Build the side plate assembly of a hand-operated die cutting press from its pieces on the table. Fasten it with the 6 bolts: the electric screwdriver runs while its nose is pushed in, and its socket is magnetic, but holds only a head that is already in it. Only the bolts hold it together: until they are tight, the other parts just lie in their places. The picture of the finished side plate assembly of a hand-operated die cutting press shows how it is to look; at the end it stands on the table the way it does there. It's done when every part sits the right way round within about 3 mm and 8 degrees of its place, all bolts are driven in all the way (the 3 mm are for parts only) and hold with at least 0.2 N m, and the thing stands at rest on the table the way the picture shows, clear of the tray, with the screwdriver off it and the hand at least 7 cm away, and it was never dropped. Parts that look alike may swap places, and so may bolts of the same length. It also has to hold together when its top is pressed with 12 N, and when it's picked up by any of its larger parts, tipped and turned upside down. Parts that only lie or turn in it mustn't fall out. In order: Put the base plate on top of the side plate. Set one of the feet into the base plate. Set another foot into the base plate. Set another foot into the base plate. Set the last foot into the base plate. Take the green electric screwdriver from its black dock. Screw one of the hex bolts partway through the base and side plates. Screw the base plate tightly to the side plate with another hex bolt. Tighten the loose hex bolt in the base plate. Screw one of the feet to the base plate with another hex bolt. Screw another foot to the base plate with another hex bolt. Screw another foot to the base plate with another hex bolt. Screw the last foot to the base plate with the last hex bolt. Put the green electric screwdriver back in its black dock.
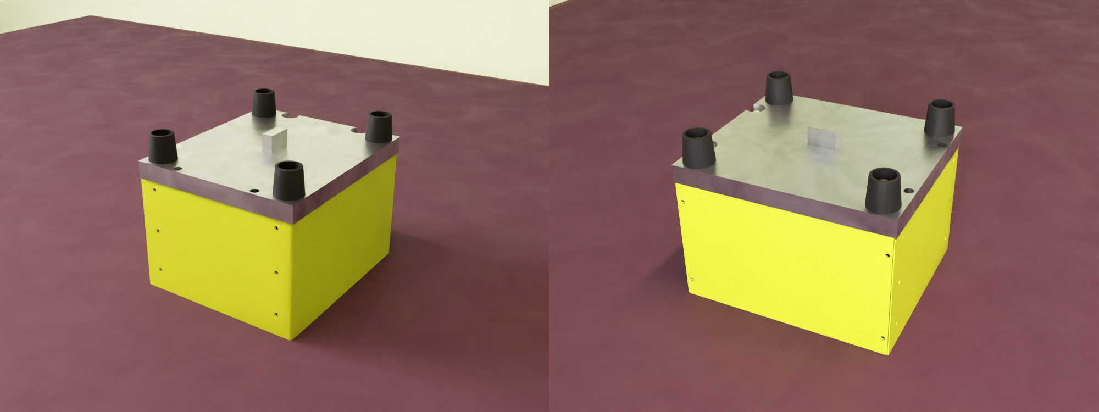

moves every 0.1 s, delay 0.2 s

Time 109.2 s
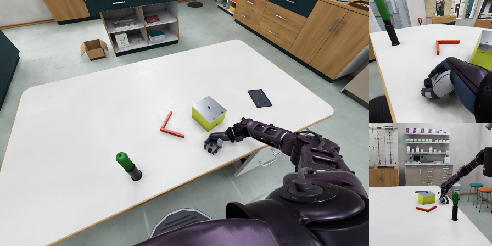C553 R530663331460574446420500560018t513518604i513560605m505537562r492534555l482533550e584591294 E482554

Rt499504500i500494500
Rt500504500i501494500
Rt500504500i501493500
Rt500505500i501494500
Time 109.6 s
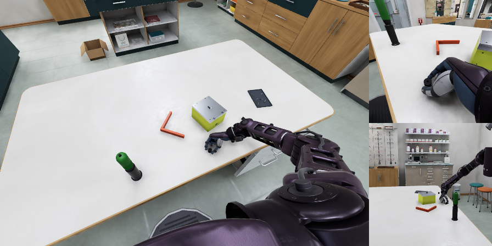C553 R530663331460574446420500560010t513523605i513554606m505537562r492534555l482533550e584591293 E482554

Rt500502499i500497499
Rt500507498i501493497m500500498r500500499l500501499
Rt500508498i501492497m500500497r500500497l500500498
R499500499501500499500t500509498
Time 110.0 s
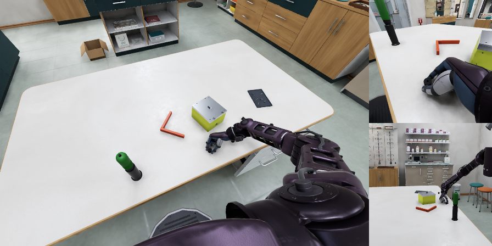C553 R530663331460574446420500560007t513524605i513550606m505537562r492534555l482533550e584591293 E482554

R499499499504500497500m500500497r500500498l501500498
R499498498508500494500i501492498r500500498l501500498
R499497498513500491500m500500497r500500498
R499496497517499488500r500500498l500500498
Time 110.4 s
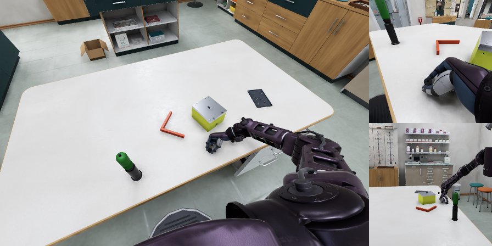C553 R530663331462577449420500560006t513525605i513550606m505537559r492534552l483533547e586589293 E482554

R498495497521500484500m500500497r500501498
R497495497522500484500
R497496497519500488500l500501499e509477506
R497497497515499491500r500501499
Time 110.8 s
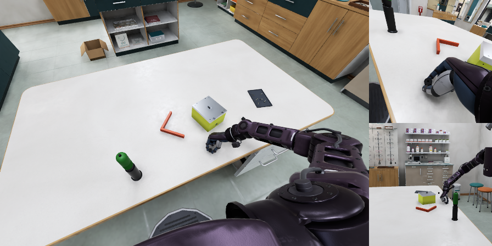C553 R530662331479593470420501559006t512525605i513550606m506537555r492534550l483533545e593580292 E482554

R497498497513499491500e504496498
R496499496514500490500l500501499
R496500496516500488500t501508498e505519479
R497499497519500487500
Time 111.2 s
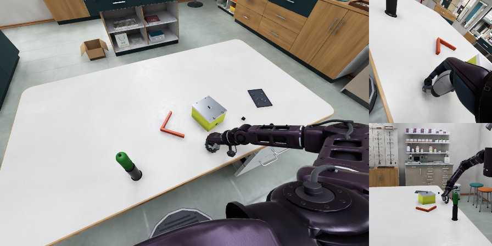C553 R529661331492599490419499558006t512525605i513550606m506537555r492535549l482534544e595577291 E482554

R498501498522500484500
R497502498525501483500
R497503498526501482500
R497503497526500482500
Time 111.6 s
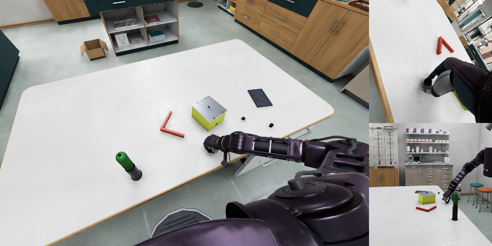C553 R529661330511598517419500558006t513525605i513550606m506537555r492535549l482535544e595587283 E482554

R498504497523500483500
R498504497519500485500
R498504498514500489500
R498502499509500493500
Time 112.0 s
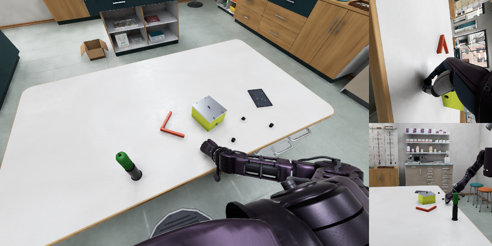C553 R529661330533582547419499559006t513525605i513550606m506537555r492535549l482535544e590598275 E482554

R499501499505500496500
hold
hold
hold
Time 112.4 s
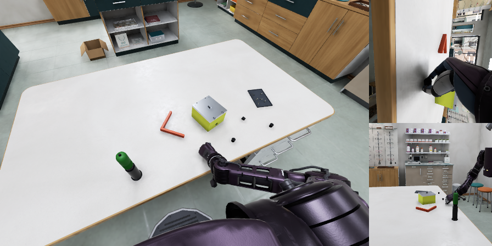C553 R529662330539573556419499559006t513525605i513550606m506537555r492535549l482535544e588601273 E482554

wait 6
Rt501504499i501496499
Rt500499500i500501500
Rt500498500i500502500
Rt500498500i500502500
hold
